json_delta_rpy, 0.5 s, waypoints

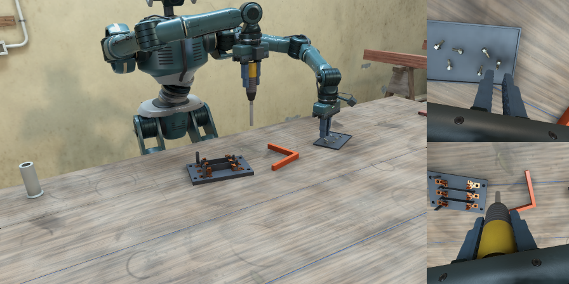R 450 114 272, -1 0 -100, -18 98 0, 35. L 490 401 44, -1 -1 -100, 30 -95 0, 14. Base. Camera 1364 -434 529, -84 37 -40, 43 90 -6

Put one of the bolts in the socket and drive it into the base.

{"right": {"position": {"x": -0.2, "y": -0.1, "z": 1.1}, "grip": 0.18}, "left": {"position": {"x": -0.3, "y": 2.8, "z": -29.3}, "grip": 0.10}, "base": {"forward": 0.1, "left": 0.0, "turn_left": 0.0}}
